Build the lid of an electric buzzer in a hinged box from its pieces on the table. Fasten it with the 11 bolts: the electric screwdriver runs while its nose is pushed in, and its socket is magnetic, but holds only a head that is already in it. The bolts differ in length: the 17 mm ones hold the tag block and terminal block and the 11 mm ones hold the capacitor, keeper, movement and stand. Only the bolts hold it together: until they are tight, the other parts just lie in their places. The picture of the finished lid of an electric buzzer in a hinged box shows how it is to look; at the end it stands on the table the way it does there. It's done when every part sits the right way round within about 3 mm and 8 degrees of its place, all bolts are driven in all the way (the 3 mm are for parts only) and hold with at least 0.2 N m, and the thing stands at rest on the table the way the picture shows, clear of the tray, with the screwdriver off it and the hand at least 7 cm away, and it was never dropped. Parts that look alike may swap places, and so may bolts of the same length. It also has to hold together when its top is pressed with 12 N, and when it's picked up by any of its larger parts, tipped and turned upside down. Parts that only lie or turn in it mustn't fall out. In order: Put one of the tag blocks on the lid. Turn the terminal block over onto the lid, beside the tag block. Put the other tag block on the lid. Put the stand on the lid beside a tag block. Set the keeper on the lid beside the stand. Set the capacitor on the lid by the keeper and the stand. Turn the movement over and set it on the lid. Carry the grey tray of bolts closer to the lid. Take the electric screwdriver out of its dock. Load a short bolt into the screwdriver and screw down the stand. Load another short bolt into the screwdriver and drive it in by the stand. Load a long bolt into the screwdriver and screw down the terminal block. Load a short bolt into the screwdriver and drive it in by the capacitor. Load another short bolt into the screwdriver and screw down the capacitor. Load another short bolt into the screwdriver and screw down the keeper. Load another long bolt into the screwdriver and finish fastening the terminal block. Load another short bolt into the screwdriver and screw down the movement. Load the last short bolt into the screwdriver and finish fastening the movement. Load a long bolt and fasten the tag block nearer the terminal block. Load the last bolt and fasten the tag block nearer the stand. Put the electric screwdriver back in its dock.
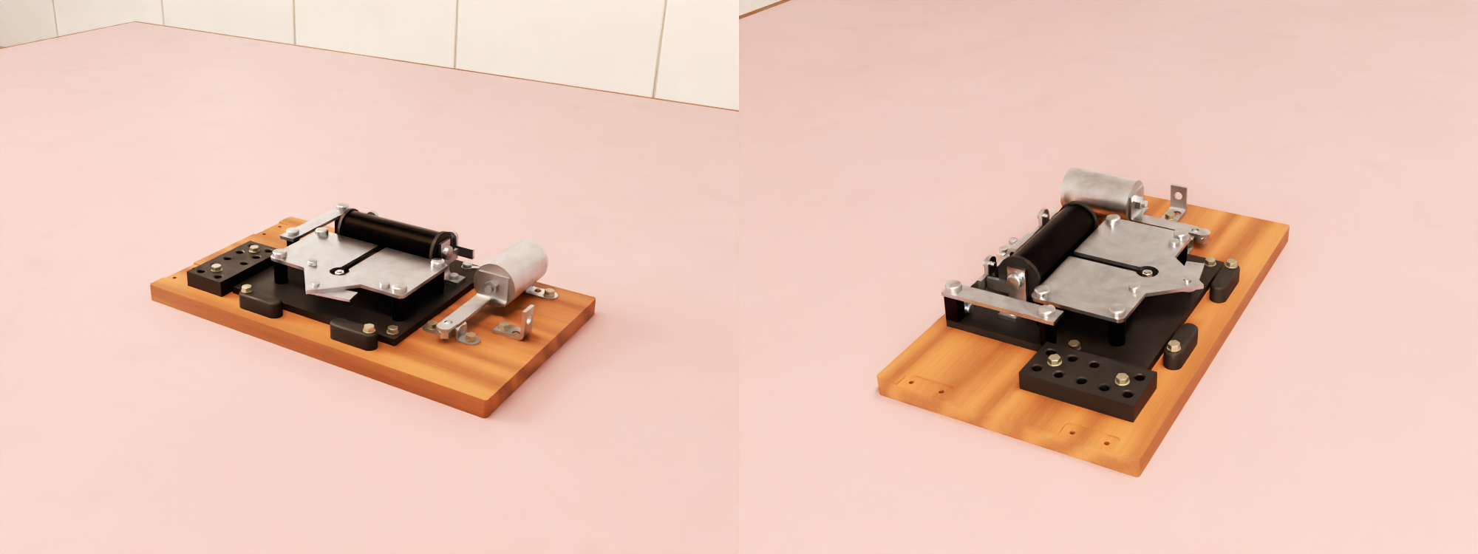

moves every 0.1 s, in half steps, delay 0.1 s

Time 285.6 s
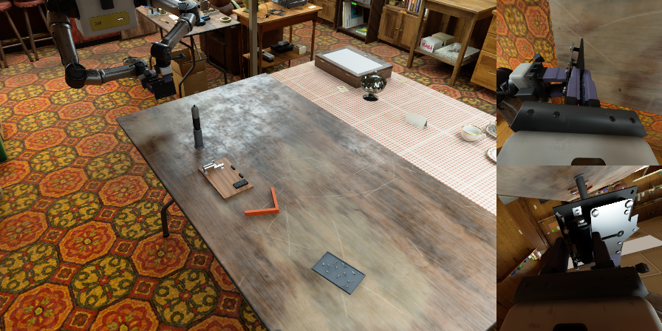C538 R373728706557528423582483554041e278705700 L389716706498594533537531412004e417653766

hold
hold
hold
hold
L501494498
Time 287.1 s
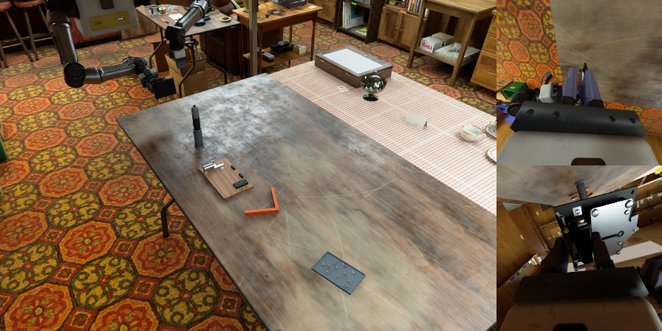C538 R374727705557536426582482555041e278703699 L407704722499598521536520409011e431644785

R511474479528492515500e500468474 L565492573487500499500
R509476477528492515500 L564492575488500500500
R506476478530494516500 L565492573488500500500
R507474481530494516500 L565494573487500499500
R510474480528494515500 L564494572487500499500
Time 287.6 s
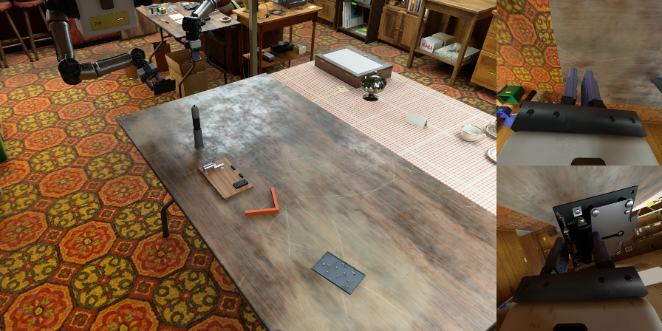C538 R376722699553563443581481555041e277696693 L424702741500600510536509407011e441644813

R509474477528494515500e507466481 L557494568488500500500
R508474479530494516500 L546496554491500499500
R508472479530494516500 L532498536493500500500
R507474481530494516500 L517498518
R507472481528494515500
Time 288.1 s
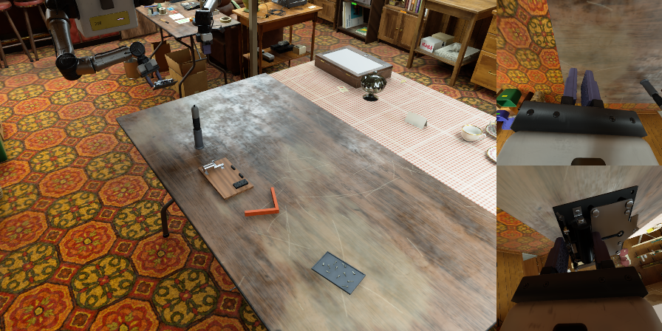C538 R378716694544583467581479554041e280688689 L436701755500600500536501407011e442644835

R505472480528494515500
R505472480530494516500
R506470478529494518500e525466494
R508468479529494518500 L500500500
R507468481528494515500
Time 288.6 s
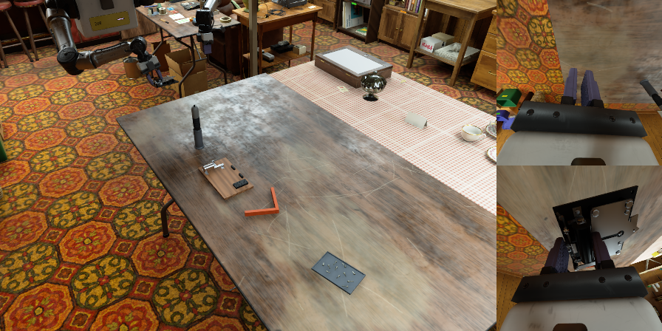C538 R380709689530595493582478553041e285680687 L436701755500600501536501407011e442644836

R506474483527494514500
R504478486520496513500
R504484490514498508500
hold
hold
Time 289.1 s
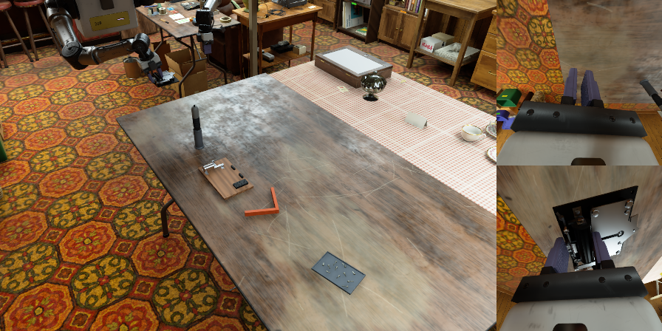C538 R381704686519597512582478552041e292674688 L436701755500600501536501407011e442644836

R500496500501500498500
hold
hold
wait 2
R500486500
R500466500
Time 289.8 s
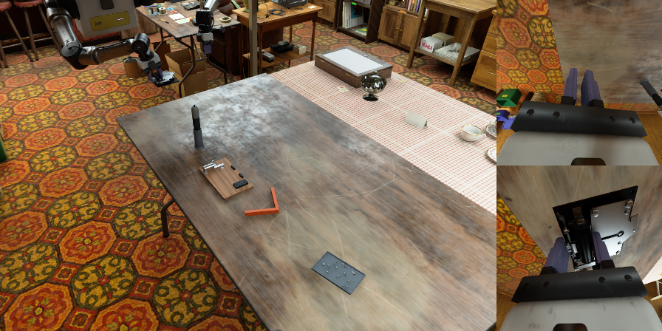C538 R381704686519597513582477552041e292674688 L436701755500600501536501407011e442644836

R501454498
R501456498
R500470500
hold
hold
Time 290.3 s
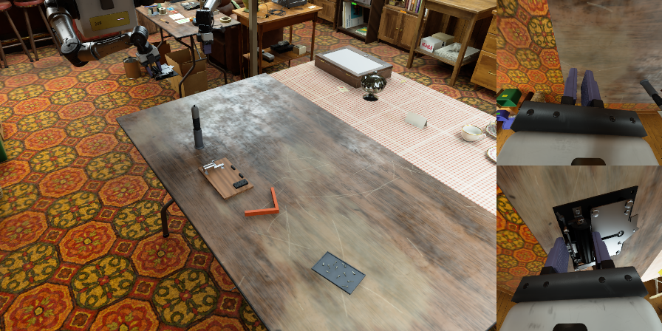C538 R381696686519597513582477552041e293670687 L436701755500600501536501407011e442644836

hold
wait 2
B503500500
B509500500
B518500500
R502494497 B526500500
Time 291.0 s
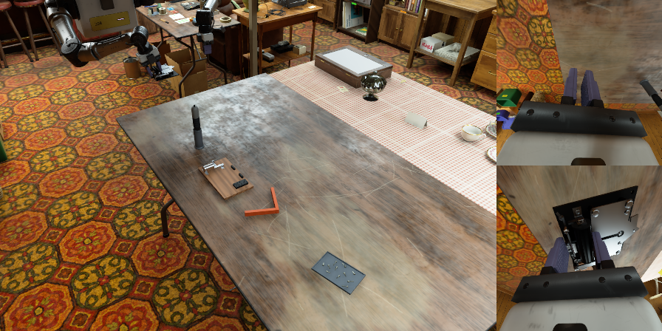C538 R381696685519597513582477552041e294670686 L436701754500600501536501407011e442644835

B534501500
B541501500
B548500500
B554500500
B559500500
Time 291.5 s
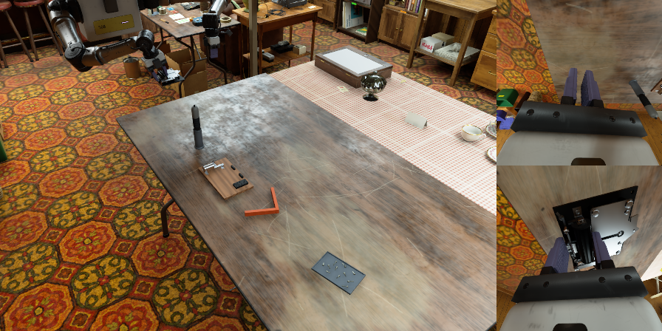C538 R392696669519597513582477552041e304670670 L447701739500600501536501407011e452644819

B563500501
B567500501
B570501500
B573501500
B574500500
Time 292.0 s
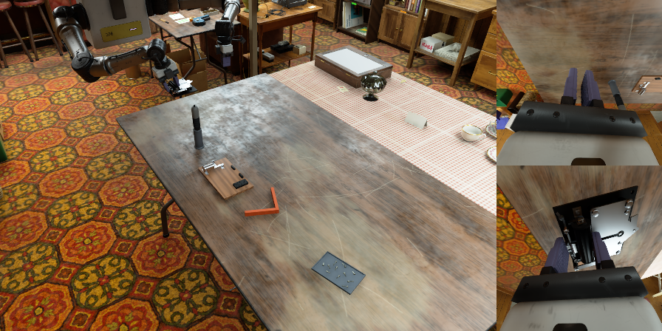C538 R410696641519597513582477552041e323670642 L465701711500600501537501407011e471644791

B575500500
B573500500
B572500501
B569500501
B567500500
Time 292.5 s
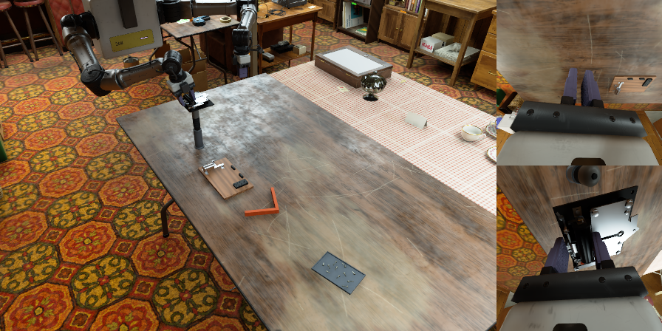C538 R431696609519597513582477552041e344670610 L486701678500600501537501407011e492644759

B563500500
B558500500
B551500500
B544500500
B538500500
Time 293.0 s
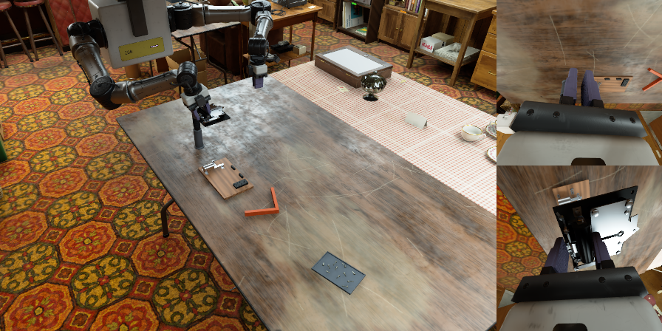C538 R448696582519597513582477552041e361670583 L503701652500600501537501407011e509644732

B531500500
B524500500
B515500500
B507500500
hold
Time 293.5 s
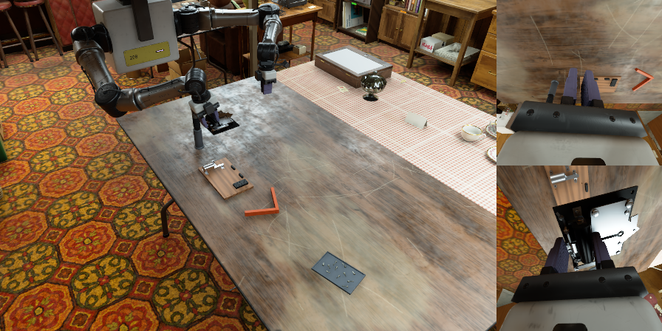C538 R457695569519597513582477552041e369670570 L512700639500600501537501407011e517644720

hold
hold
hold
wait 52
R500504500
R501530498
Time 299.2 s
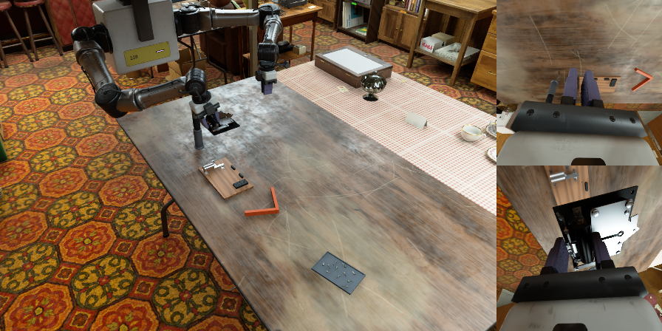C538 R457696569519597513582477552041e369670570 L512701639500600501537501407011e517644719

R501560498
R501586498
R502600497
R502608497
R502608497500498500500
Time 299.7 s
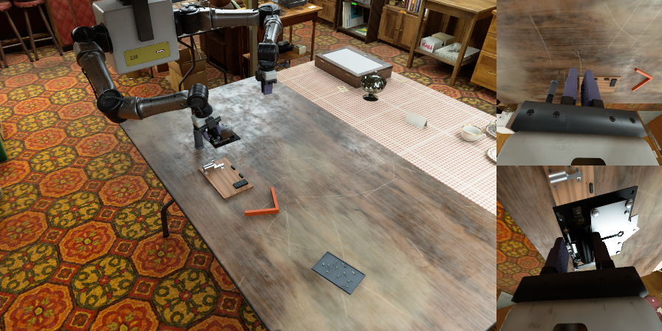C538 R457713568519597513582477552041e368678573 L512701639500600501537501407011e517644719

R503608495
R503608495e510534525
R502608497
R501600498
R499584497
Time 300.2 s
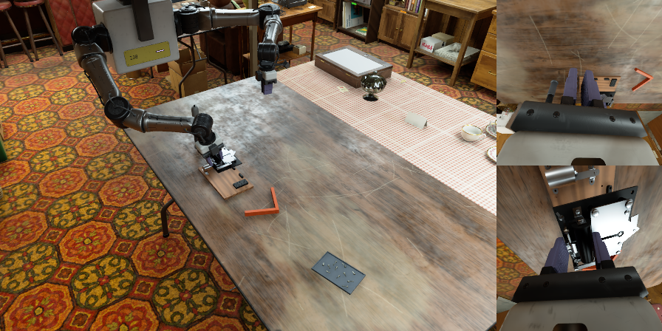C538 R458742568518597513582478553041e370689580 L512701639500600501537501407011e517644719

R499562497
R502540497
R503524499
hold
hold
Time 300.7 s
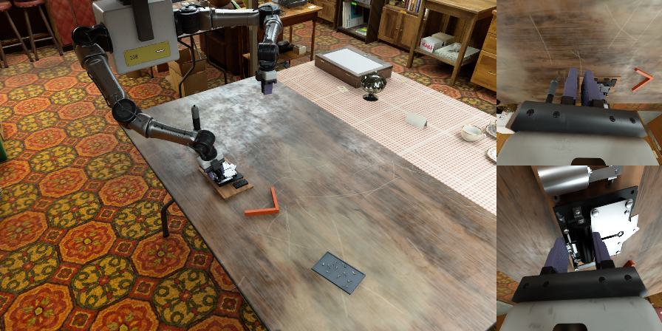C538 R458758567518597513582478553041e374694586 L512701639500600501537501407011e517644719

hold
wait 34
R501498498
R501506498
R500514500
R500516500
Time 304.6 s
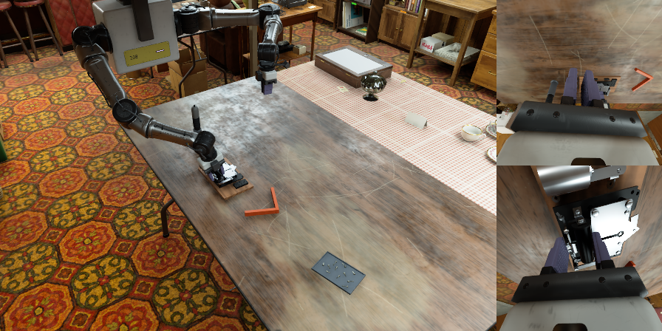C538 R458759567518597513582478553041e374694586 L512701639500600501537501407011e517644719

R501512498
hold
R500500500
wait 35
R500502500500500500514
R500502500500500500506
hold
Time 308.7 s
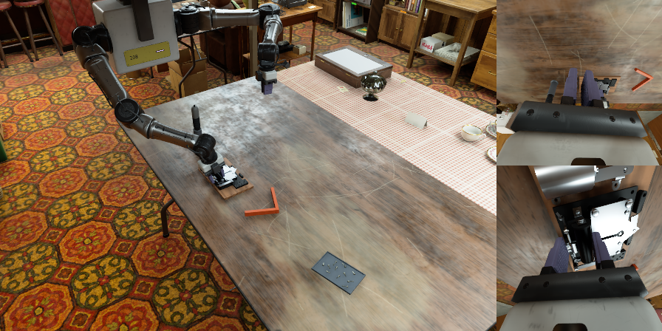C538 R458762567518598513582478553041e375694588 L512701639500600501537501407011e517644719

hold
R500502500
hold
hold
hold
hold
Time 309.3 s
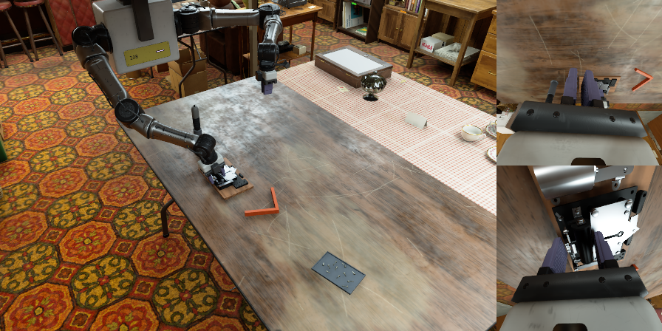C538 R458762567518597513582477553047e375695588 L512701639500600501537501407011e517644719

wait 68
R498486499 L496502495500498500489
R496460500 L491504485500496500500
R497432505498492499460 L486508470500494500500
R496416518496480500460e472476461 L480512457500490500500
R494420536493466500460 L474516451500486500500
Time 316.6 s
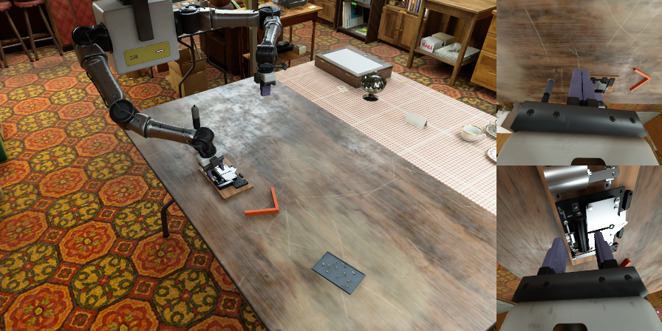C538 R457752568518598513580478556047e372693584 L510702634500600501540501408000e517645716

R492438551488450500460 L470516446500486500500
R491456563488440500464 L469516443500486500500
R490462565487438502500 L468518442500486500500
R490462565487438502500 L469518443498484499500
R490462565488438500500 L469516443498484499500
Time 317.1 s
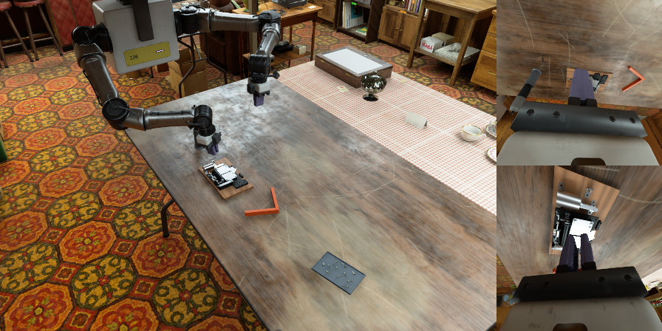C538 R455738582513599509545486588004e367689578 L502706620499600501552501414000e517647701

R490462565490438501500e509476489 L470516442500486500500
R491464563491438504500 L470516442500486500500e485504437
R491464563491436504500 L470516442500486500500
R492464566492436502500 L469516443500486500500
R491462563492438505500 L468518442500486500500
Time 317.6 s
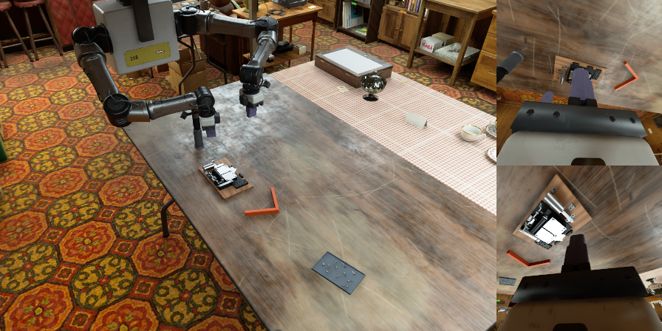C538 R453728599507600505490496599000e370684576 L494711605500600501563501422000e513649685

R490464565492438505500 L469518443498484499500
R491462563492438505500 L472516447498486499500
R490464562494440506500 L473514453500488500500
R494466555497446505500 L479512461500490500500
R494476543498458503500 L485508472498492499500
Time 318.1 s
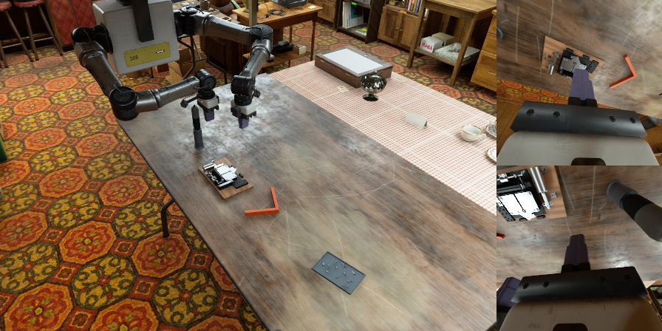C538 R450718615502600501439501579000e376677577 L486715591500600501572501431000e507653670

R496484528498474503500 L490504482
R497494512499488502500 L495502492500498500500
hold
hold
hold
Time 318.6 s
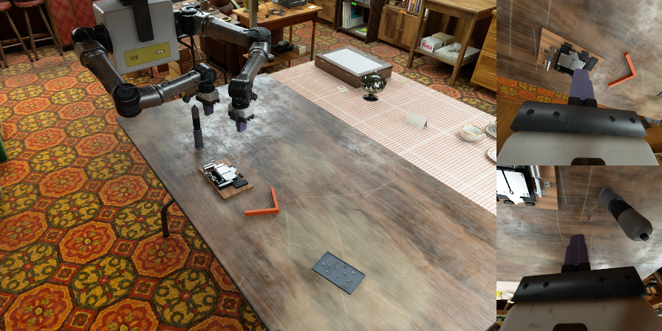C538 R450716620500600499426500567000e379674578 L485716588500600500574500433000e504654666

hold
B502500500
B507500500
L501498498 B514500500
B521500500
B528500500
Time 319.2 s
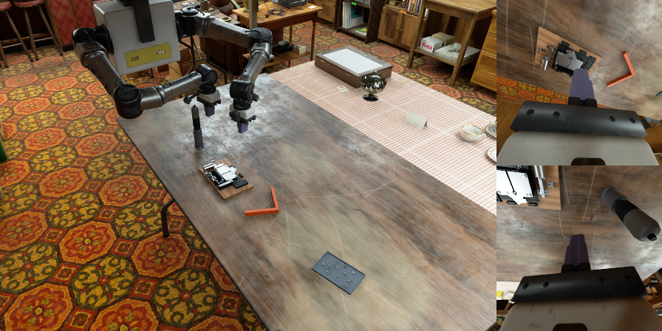C538 R452716617500600500426500568000e381674576 L487716585500600500574500433000e506654664

B534500500
B540501500
B545501500
B550500500
B555499500
